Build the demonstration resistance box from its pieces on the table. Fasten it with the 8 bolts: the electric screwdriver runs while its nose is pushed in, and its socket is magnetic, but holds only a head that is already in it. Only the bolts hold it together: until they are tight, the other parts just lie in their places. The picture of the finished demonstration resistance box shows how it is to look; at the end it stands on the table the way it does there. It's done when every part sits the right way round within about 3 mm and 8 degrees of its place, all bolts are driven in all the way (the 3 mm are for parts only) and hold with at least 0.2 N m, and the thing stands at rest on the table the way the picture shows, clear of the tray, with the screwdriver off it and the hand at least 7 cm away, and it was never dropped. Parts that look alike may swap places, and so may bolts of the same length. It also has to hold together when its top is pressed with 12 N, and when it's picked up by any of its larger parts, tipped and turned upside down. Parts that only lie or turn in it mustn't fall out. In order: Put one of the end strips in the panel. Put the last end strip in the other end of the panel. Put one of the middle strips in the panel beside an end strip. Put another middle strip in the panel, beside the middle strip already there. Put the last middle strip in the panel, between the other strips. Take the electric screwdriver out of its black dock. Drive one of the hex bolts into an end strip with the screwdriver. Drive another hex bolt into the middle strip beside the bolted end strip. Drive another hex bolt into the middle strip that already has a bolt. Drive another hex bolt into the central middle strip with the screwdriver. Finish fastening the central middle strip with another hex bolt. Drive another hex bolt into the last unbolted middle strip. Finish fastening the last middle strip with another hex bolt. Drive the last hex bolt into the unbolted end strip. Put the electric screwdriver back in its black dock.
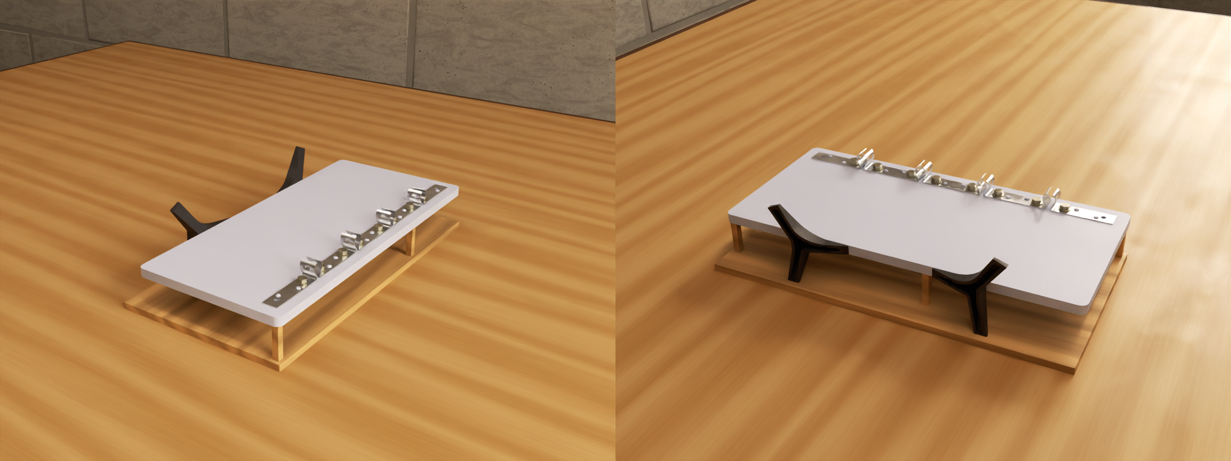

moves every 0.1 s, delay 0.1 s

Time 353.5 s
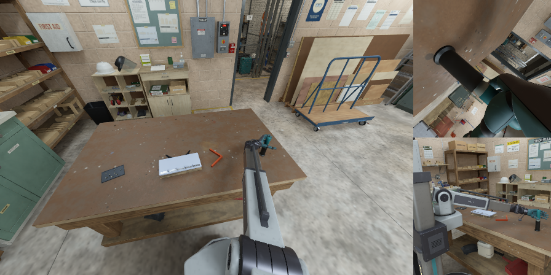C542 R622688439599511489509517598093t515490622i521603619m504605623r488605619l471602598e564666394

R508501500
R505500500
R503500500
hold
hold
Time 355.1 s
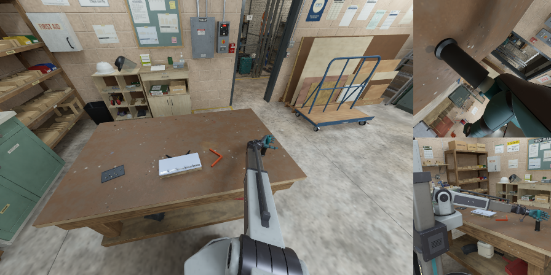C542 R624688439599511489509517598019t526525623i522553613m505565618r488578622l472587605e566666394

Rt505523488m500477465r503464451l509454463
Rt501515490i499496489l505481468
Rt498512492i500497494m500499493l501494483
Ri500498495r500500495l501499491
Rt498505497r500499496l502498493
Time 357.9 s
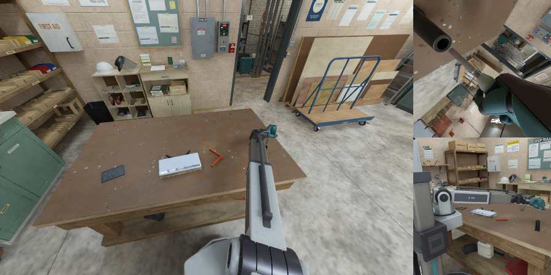C542 R625660438599511489509517598000t535566602i519534578m505529574r492526569l481529569e567642393

R500495501501500500500r500500492l503499480
hold
hold
Rt498504497r500501491l502499480
hold
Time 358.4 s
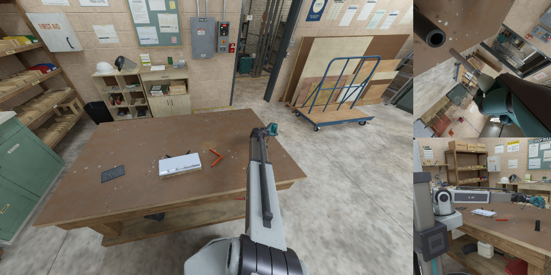C542 R625659438599511490509516598000t534566601i519534578m505529574r492526569l480528569e567642393

hold
hold
hold
Rl503499479
Rr499501491
hold
hold
hold
Rr500502491
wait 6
Rt498504498
hold
R499500500500500501500r500502491
hold
R500499500
hold
Rl502499479
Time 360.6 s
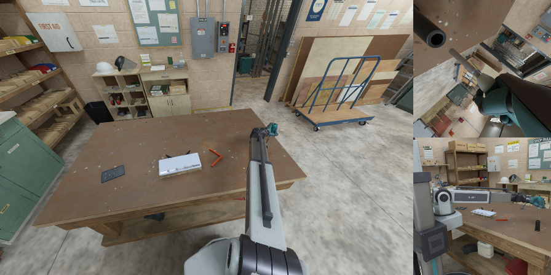C542 R625659438599511490509516598000t534565601i519534578m505529574r492526568l480528569e567641393

hold
hold
hold
hold
Rt498504497
hold
hold
hold
hold
hold
hold
hold
hold
hold
Rt498504498r500502490
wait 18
Rt498504497
hold
Rl502499479
hold
hold
hold
R498499501
R496497502499500501500
R491496504499499501500r500503490
R482495508498499502500
R472496511497498503500t499504498
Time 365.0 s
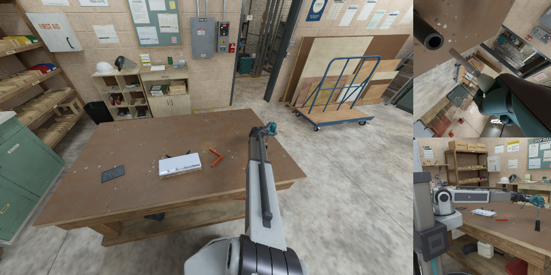C542 R621657440599512490507518598000t534565601i519534578m505529574r492526568l480528569e564640394

R462499514495497504500
R456501516494497504500r500502490
R453502516494497504500
R452503515494496504500
R452504513494496504500
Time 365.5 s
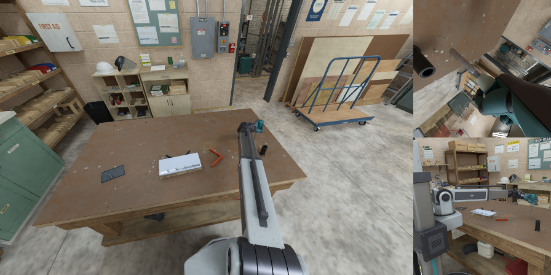C542 R595658449598518495499529596000t535565602i519534578m505529574r492526568l480528569e546636400

R451504511494496504500
R451504510493496505500
R451504509493495505500
R451504507493495504500
R451504505493495504500t498504497
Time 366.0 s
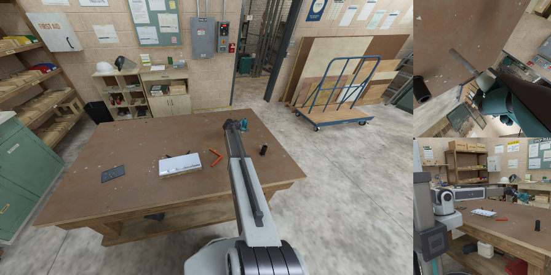C542 R571661453597523501490540591000t535565602i519534578m505529574r492526568l480528569e526633404

R451505504492495504500
R451505503492495504500l502499478
R450505502492495504500
R450506500492494504500
R451506498492494504500t498504498r499501490
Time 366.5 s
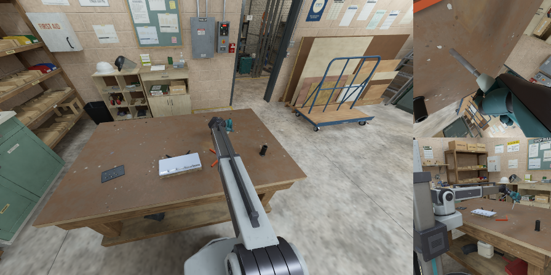C542 R541665454595529508477553582000t534566601i519534578m505529574r492526568l480527569e507631406

R451506496492494504500
R451507495492494504500
R452507494491494503500
R452507493491493503500
R452507491491493504500
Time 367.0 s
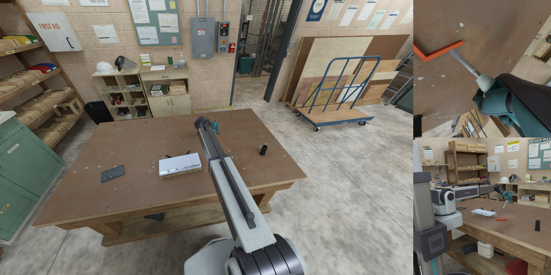C542 R517669452593535514466563570000t534565602i519534578m505529574r491526568l480527569e488630404

R453507490492493504500t499504498r500502490
R453508489492493503500
R454508487491493503500
R454509486491492503500
R455509485491492503500r500501490
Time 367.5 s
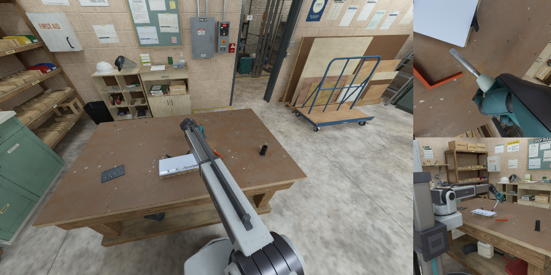C542 R488674445588542521454571552000t535565602i519534578m505529574r491526568l480527569e469630400

R455509484491492502500t499504497l503500479
R455508483491492502500
R456508481491492503500
R457508480491492503500
R458508479491492502500
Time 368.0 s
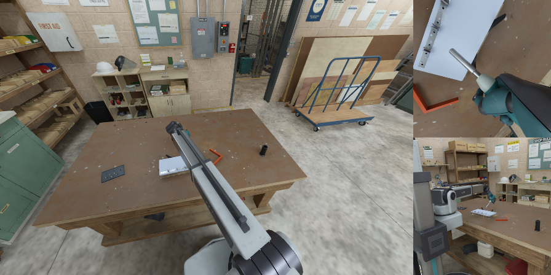C542 R463679435583548528445577532000t535565602i519534578m505529574r491526568l481527569e452631394

R458508478491491502500r501502491
R460508478492491502500
R465508479492492502500l502499479
R472507483493494502500
R481505488495496502500
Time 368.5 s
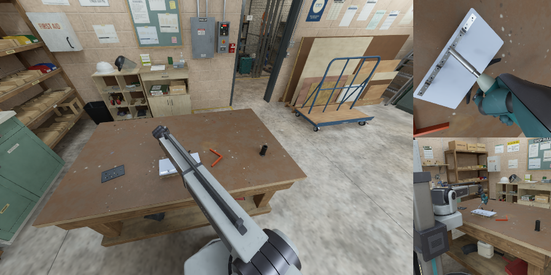C542 R444684424578553533440579514000t535565602i519534578m505529574r492526568l480527569e437632388

R490502493497498501500
R496500497r500501490
hold
hold
Rr499501491
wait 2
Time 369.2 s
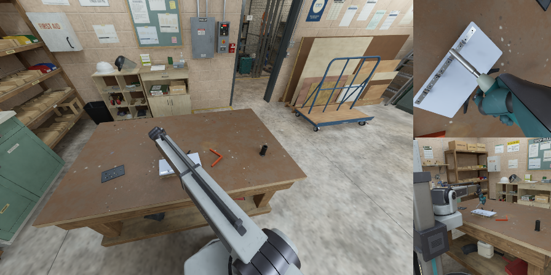C542 R442684423578554533440579512000t535565602i519534578m505529574r491526568l480527569e435632387

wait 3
R502499500
B500501500
R503500500 B500502500
R503500501r500502491 B500502500
R503499501 B500502500
R504499501l503500479 B500503500
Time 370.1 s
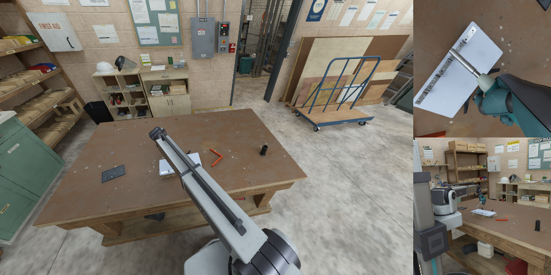C542 R449684422578554533440579512000t535565602i519534578m505529574r491526568l480527569e441632386

R504499500 B501504500
R504499500 B501505500
R505499501 B500505500
R506499501 B500505500
R507499501l502500479 B501505500
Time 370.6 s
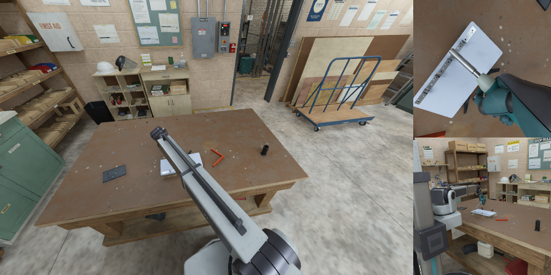C542 R450684422578554533440579512000t535565602i519534578m505529574r492526568l481527569e443632386

R507499501 B501506500
R507499501r501501491 B500507500
R508499501t499503497 B500507500
R509499501 B501507500
R509499501 B501508500
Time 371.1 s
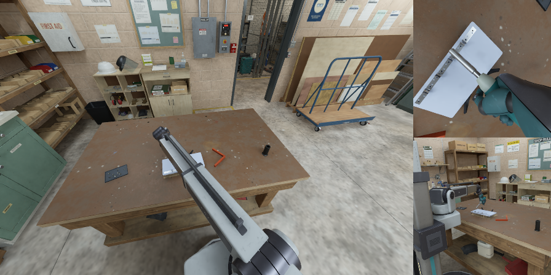C542 R454683429577554534440579511000t535566601i519534578m505529574r492526568l481527569e446632392

R509500501 B501509500
R509499501r500501491 B501509500
R510499501t499503499 B501509500
R511499501 B501510500
R512499502l502499480 B501511500
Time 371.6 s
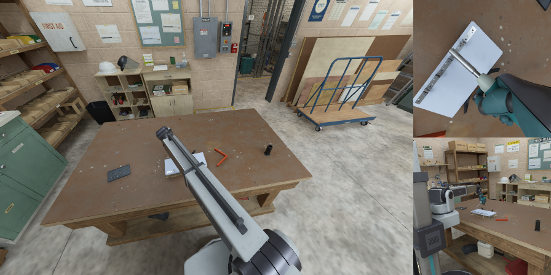C542 R463686421578554533440579512000t535565601i519534578m505529574r492526568l480527569e454634384

R512499502 B501511500
R512499501r499501491 B501511500
R512499501 B501511500
R512499501 B501512500
R513499502 B501512500
